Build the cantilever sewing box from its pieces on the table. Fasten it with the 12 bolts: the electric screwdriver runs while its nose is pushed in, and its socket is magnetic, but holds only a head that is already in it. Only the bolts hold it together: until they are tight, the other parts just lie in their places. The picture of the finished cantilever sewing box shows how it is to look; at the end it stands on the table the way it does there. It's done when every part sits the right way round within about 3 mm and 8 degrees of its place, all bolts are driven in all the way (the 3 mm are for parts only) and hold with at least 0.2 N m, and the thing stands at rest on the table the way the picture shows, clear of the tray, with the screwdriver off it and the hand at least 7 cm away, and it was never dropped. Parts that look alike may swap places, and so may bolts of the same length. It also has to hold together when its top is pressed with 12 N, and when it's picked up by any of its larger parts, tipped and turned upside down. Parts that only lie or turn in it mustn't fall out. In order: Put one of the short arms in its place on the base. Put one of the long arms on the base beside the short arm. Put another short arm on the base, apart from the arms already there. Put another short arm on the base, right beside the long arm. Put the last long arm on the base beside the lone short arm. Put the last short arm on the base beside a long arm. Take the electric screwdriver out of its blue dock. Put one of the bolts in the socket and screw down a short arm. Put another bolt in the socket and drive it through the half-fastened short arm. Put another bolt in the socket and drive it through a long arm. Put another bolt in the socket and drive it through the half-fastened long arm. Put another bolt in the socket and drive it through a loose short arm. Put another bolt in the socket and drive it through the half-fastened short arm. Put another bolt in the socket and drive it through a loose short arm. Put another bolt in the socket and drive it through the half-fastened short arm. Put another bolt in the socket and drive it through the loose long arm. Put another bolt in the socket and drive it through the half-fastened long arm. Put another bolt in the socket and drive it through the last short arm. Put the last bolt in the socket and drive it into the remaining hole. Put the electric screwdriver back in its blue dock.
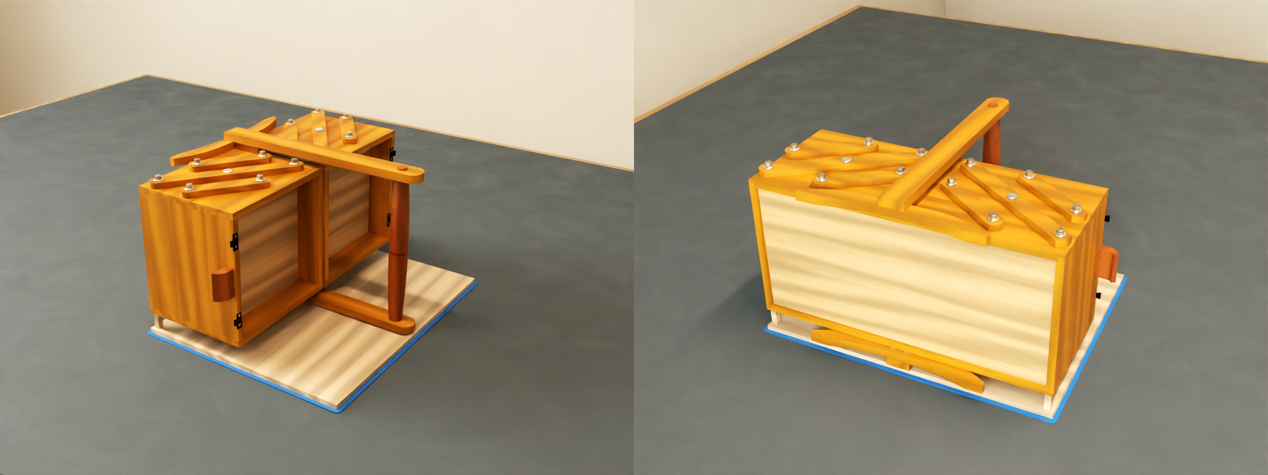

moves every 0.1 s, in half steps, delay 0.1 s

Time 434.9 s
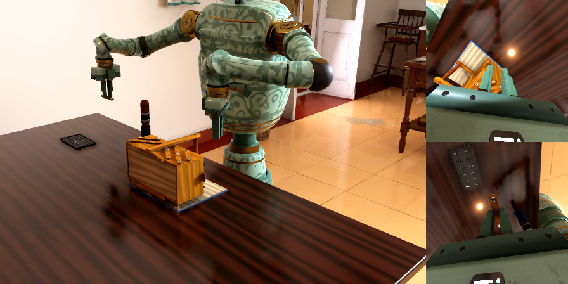C521 R391636734500600501571499571013e419595801 L504627598501600500474500403019e575578599

R549500404498484499500
R550498407500484500500
R552498408500484500500
R552498408497484501500
R550500407497484501500
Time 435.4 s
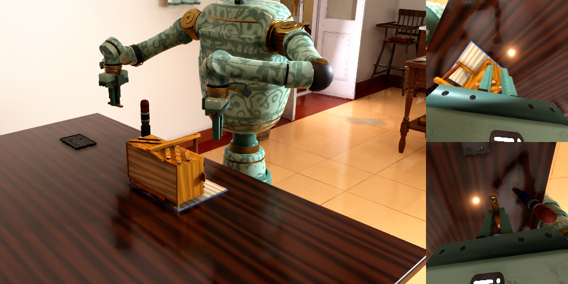C521 R404636709500600501560499580013e413601780 L504627598501600500474500403019e575578599

R549500406498484499500
R551498405498484499500
R551498405498484499500
R550498407500484500500e503490408
R550498407500484500500
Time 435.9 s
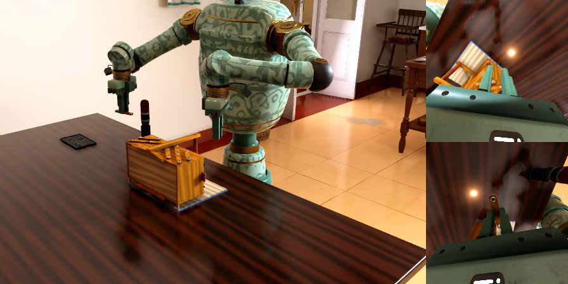C521 R417636684501600501547499588013e412603756 L504627598501600500474500403019e575578599

R548498408497484501500
R549498406497484501500
R550500407498486499500e543506408
R550500407498486499500
R551500405498484499500
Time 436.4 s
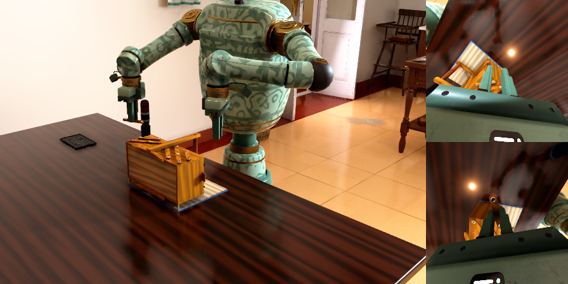C521 R430636660501600501535499594013e418601731 L504627598501600500474500403019e575578599

R551498405497484501500
R549498408497484501500e572496417
R547500414497484501500
R541506422498486499500
R533510438497490501500
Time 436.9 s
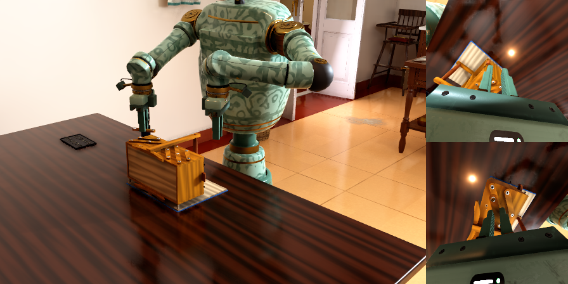C521 R442636636500600502521498598013e435599708 L504627598501600500474500403019e575578599

R522514460497494501500
R511516478
R503516490498498499500
R499514497
R499508502
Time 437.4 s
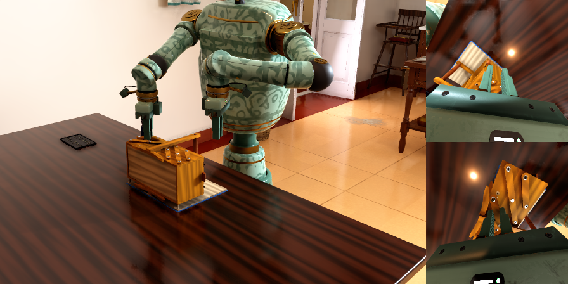C521 R446639627500600501516499599013e444596699 L504627598501600500474500403019e575578599

hold
hold
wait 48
R502500501
R501504503
R502508505
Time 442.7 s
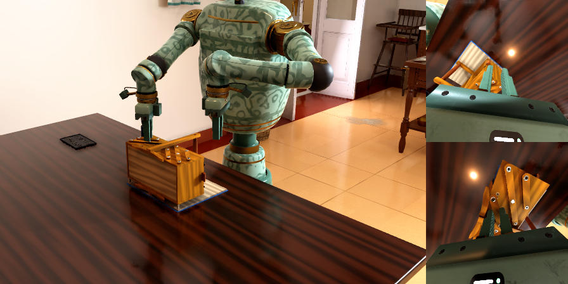C521 R446640628500600501516499599013e444597700 L504627598501600500474500403019e575578599

R501512507
R502514510
R504514511
R503512508501502498500
R503510504
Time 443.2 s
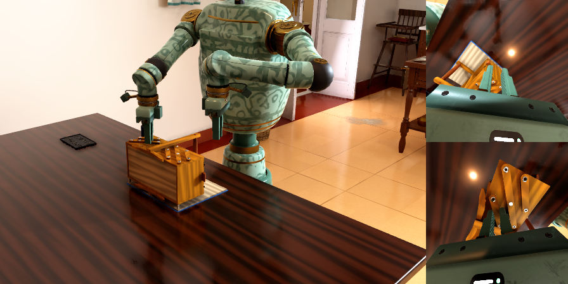C521 R447643630500600500516500599013e444599702 L504627598501600500474500403019e575578599

R502508501
R502506501
R499506502
R499506502
R500504500
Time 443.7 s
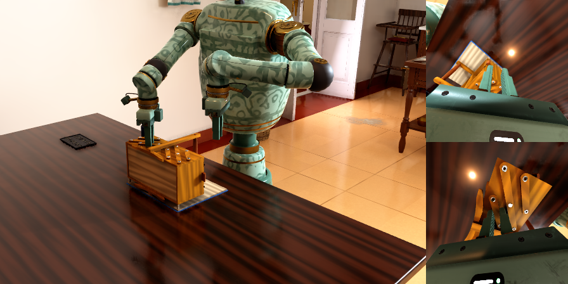C521 R447646630501600501517499599013e444600702 L504627598501600500474500403019e575578599

R502504501
R502504501
hold
R502504501
hold
hold
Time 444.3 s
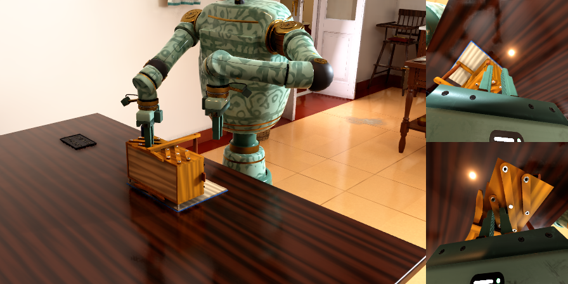C521 R447646630500600501517499599013e444600702 L504627598501600500474500403019e575578599

R502504501500500500500
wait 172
R502502501
R502500501
R502500501500500500514
R502500501500500500506
hold
hold
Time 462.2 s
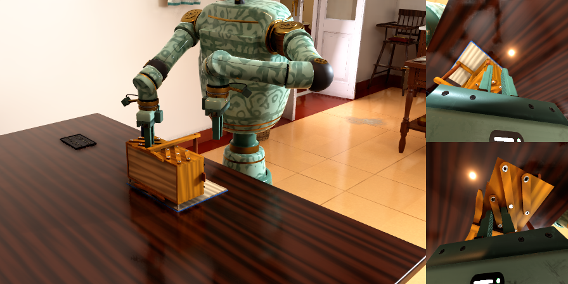C521 R447647630500600501517499599019e444601702 L504627598501600500474500403019e575578599

R500496500
R500494500
R499490502
R501488503
R501482503
R502474501
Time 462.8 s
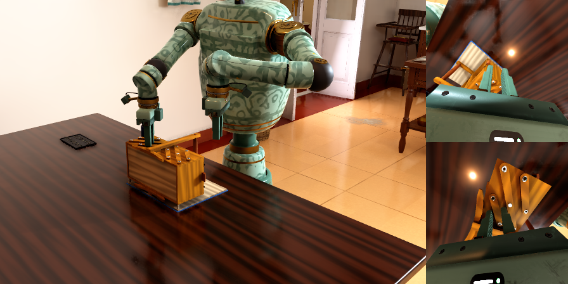C521 R447645630500600501517499599019e444600702 L504627598501600500474500403019e575578599

R500468500
R500468500
R499472502
R499478502
R499486502
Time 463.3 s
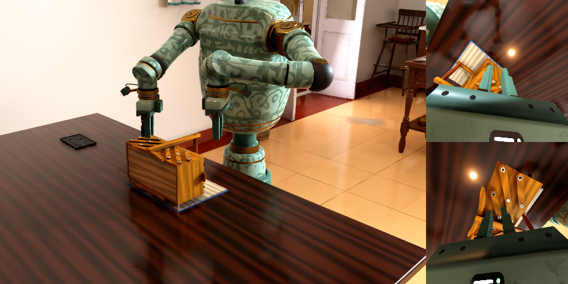C521 R447637630500600501517499599019e443597701 L504627598501600500474500403019e575578599

R500494500
hold
hold
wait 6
B500495500
B500484500
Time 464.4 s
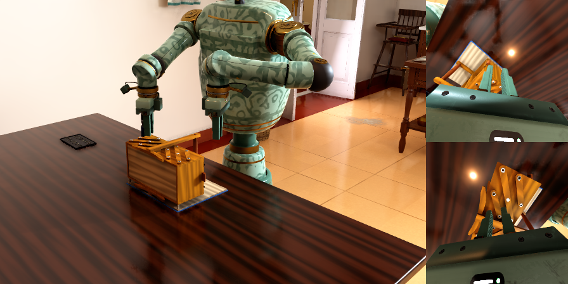C521 R447636630500600501517499599019e442596701 L504627598501600500474500403019e575578599

B500470500
R495498506498500499500 B500458500
B499449500
B499443500
B499440500
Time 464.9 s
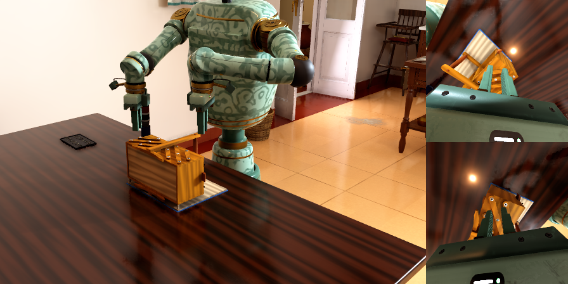C521 R431636646500600500517499599019e426597717 L488627614501600500474500403019e559578616

B500441500
B500446499
B500454499
B499465500
B500478500
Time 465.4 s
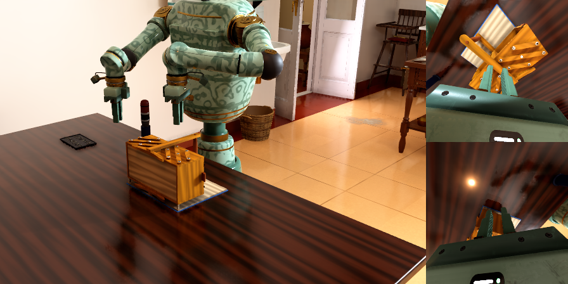C521 R414636664501600500517500599019e411597734 L470627632501600500474500403019e543578632

hold
hold
hold
hold
hold
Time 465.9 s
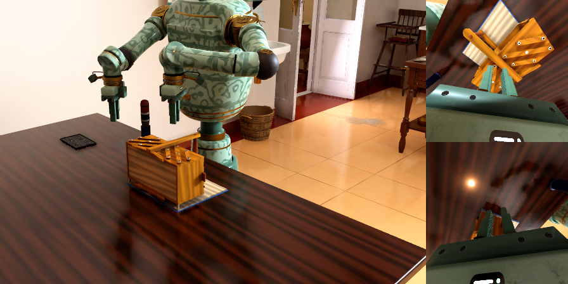C521 R411636666500600500517500599019e407597737 L468627634501600500474500403019e539578636

hold
hold
hold
hold
hold
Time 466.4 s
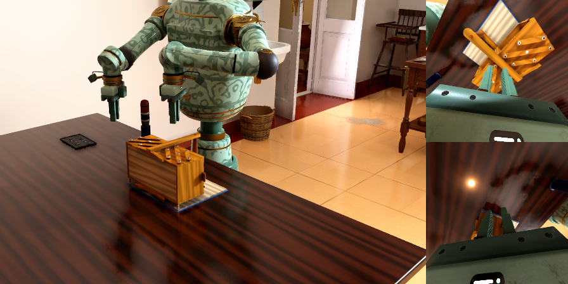C521 R411636666500600500517500599019e407597737 L468627634501600500474500403019e539578635

hold
hold
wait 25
L499498502500500500504
R495498506 L497494512500506500500
R488498514 L491490522500512500504
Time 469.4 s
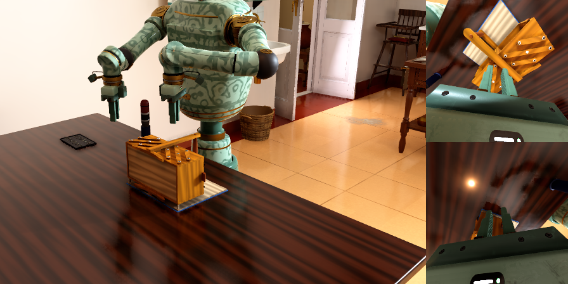C521 R411636666500600500517500599019e407597737 L468627634501600500474500403023e539578635

R477500524 L485482539500522500500
R469500532 L477476556500532500504
R459500542 L470472574500540500500
R453500550 L467470586500546500504
R449500553 L463474593500550500500
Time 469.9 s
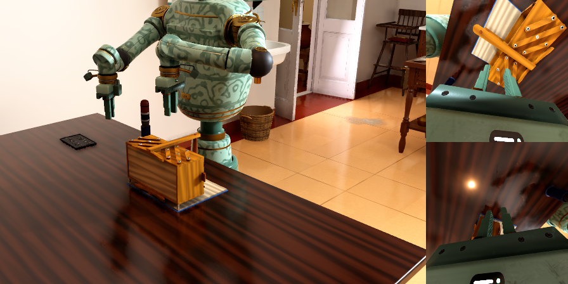C521 R405636673500600500517500599019e401599744 L464622645501600499453500412031e533577635

R448500552 L461480592500552500504
R448500552 L460490594500552500500
R447500554 L460496596500552500503
R449498553e470508548 L460498596502550501500
R451498550 L461498597502550501504
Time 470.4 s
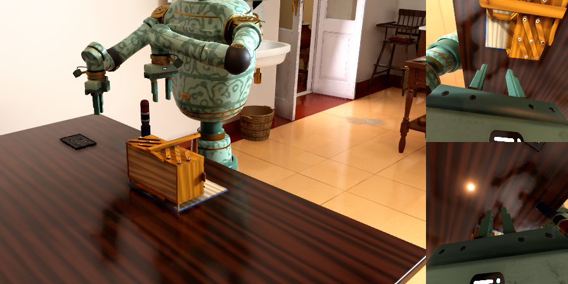C521 R391636686500600500517500599019e389602757 L454618669500600498418499442042e515575636

R458500544 L464498596500550500500
R464500538e470488539 L462498595500550500504
R475498528 L460500594502550501500
R482498518 L460504594502550501504
R493500510 L464514591502552501500
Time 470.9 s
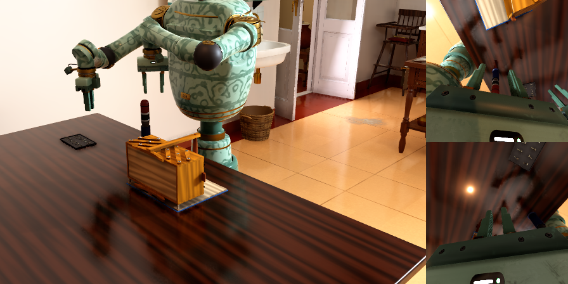C521 R380636698500600500517500599019e382601768 L442618696500600499401500489054e488573646

L465524590502552501500
L467536584500550500500
L470542579500548500500
L473544569502544501500
L475540559502536501505
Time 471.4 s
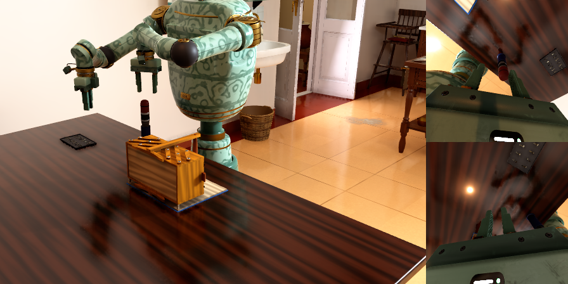C521 R380636698500600501517499599019e382601769 L434625716500600498405501530054e474575658

L482528542501526503500
L489518526501516503500
L496510513502508501497
L498504504
hold
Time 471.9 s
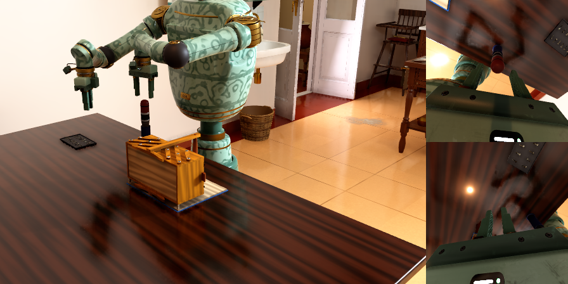C521 R380636698500600501517499599019e382601768 L429632726500600499413500550059e467578666

hold
hold
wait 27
L502504501
L501508503
L501516503
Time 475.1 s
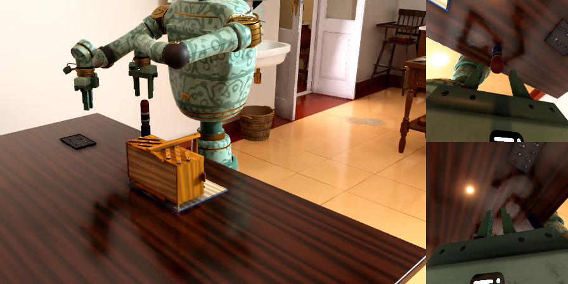C521 R380636698500600501517499599019e382601768 L429633726500600499413500550056e467578666

L500524504
L500534504
L502542505
L503548504
L502550501
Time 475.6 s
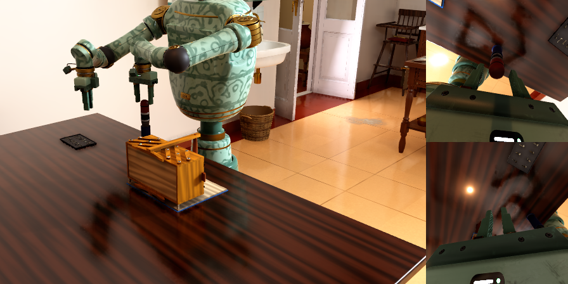C521 R380636698500600501517499599019e382601768 L429642727500600499413500550056e468584668

L502548501
L500540500499500502503
L502532501
L502522501500500500495
L500516500
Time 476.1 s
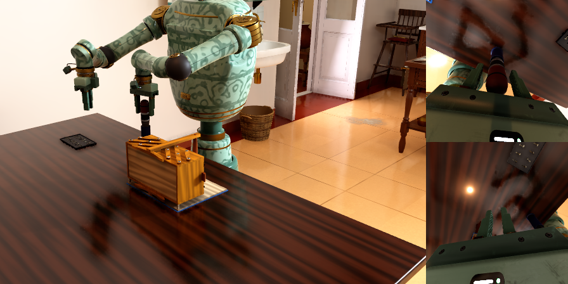C521 R380636698500600501517499599019e382601768 L429652727500600499413500550059e469590669

L500512500500500500493
L500508500
L502506501
L502504501
L500504500
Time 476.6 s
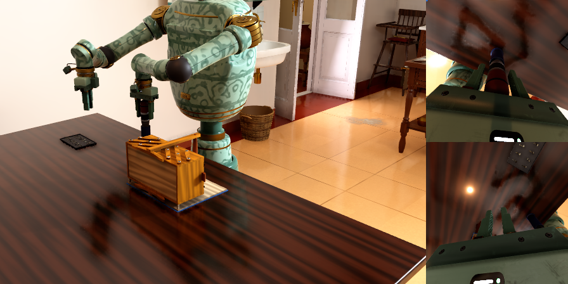C521 R380636698500600501517499599019e382601768 L429655727500600499413500550052e469591669

hold
L501500503500500500503
L501498503500500500460
L502498501500500500460
L500498500500500500460
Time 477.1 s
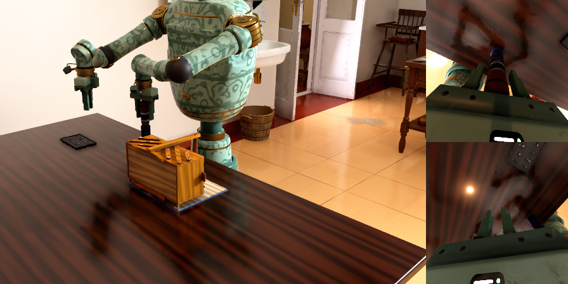C521 R380636698500600501517499599019e382601768 L429656727500600499413500550037e469591669

L500500500500500500490
L500500500499500502490
L500500500499500502490
hold
hold
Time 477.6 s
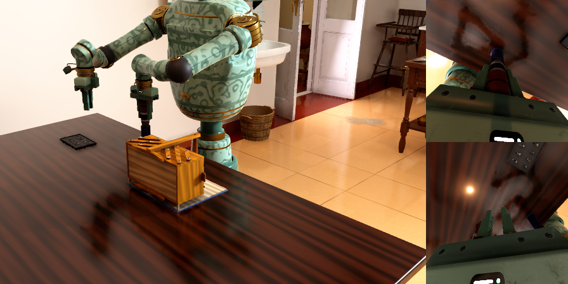C521 R380636698500600500517499599019e382601768 L429656727500600499413500550035e469591669

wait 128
R500500500500502500503 L500498500
R498504504500506500500 L500496500
R496508509500514500496 L500490500
R490514515500524500500 L500482500
R483520521500534500500 L502474501
R478528527500546500500 L501468503
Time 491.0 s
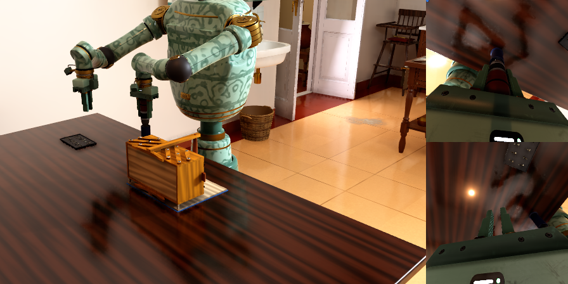C521 R378639700501600500530499596017e382602770 L429654727499600499413500550035e469591669

R477532529500552500500 L499464502
R474534530500554500500 L501464503
R474534530500556500500 L502464501
R476534531500556500503e501518530 L502466501e499490497
R476534531499556502497 L500466500
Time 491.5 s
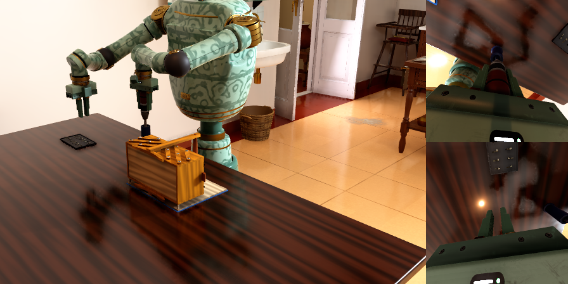C521 R371648708501600500574499567020e381606780 L429644727499600499413500550035e468585668

R475536532499556502500 L502466501
R474534530500554500500 L502464501
R474534530500554500500 L500464500
R474534530500554500500 L500464500
R473534531500556500500 L502466501500502500500
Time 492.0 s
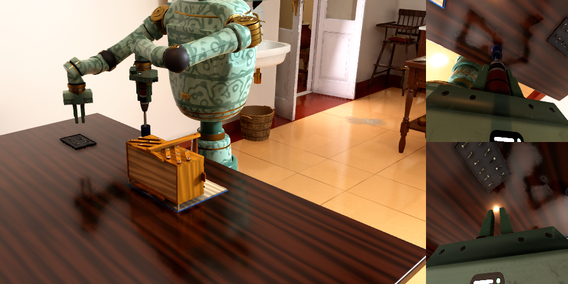C521 R364657716500600500596500528014e381608786 L429636727499600499413500550035e467582667

R474534530500556500497 L502466496500506500500
R474532530500554500507 L501468485500514500500
R473534531500554500500 L501468471500524500500
R473534531499556502500 L500470455500536500500
R474534530499556502500 L501472445500546500500
